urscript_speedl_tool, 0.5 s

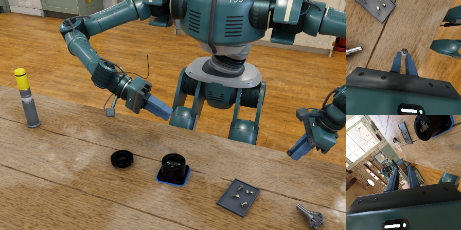R -12 502 779, 86 39 -34, -21 86 47, 23. L 351 590 716, -38 91 16, 14 -11 98, 13. Base. Camera 676, 1 55 84, 100 -1 0

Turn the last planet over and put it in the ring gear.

speedl(in_tool([-0.034, -0.018, -0.033, 0.57, -0.25, 0.24]), a=5) # right
rq_move(201) # right
speedl(in_tool([0.107, 0.018, 0.008, -0.16, 0.35, -0.62]), a=5) # left
rq_move(236) # left
set_base([0.000, 0.000, 0.000])
